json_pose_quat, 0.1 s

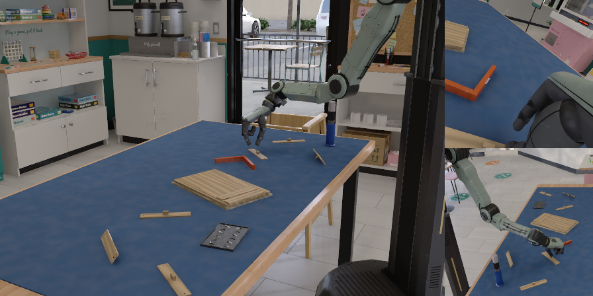R 466 -405 51, 9 23 -97, 100 -6 7, 8, tips 19 36 149, 21 75 150, 8 53 90, -14 48 79. Base. Camera 1036 1624 637, -20 -94 -28, -98 21 -1
{"arm": {"position": [0.466, -0.405, 0.051], "rotation": [0.053, -0.721, -0.682, -0.109], "gripper": 0.008, "thumb": [0.019, 0.036, 0.149], "index": [0.021, 0.075, 0.150], "middle": [0.008, 0.053, 0.090], "ring": [-0.014, 0.048, 0.079]}, "base": [0.000, 0.000, 0.000]}

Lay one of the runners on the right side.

{"arm": {"position": [0.465, -0.404, 0.052], "gripper": 0.009, "thumb": [0.019, 0.037, 0.148], "middle": [0.008, 0.053, 0.089]}}
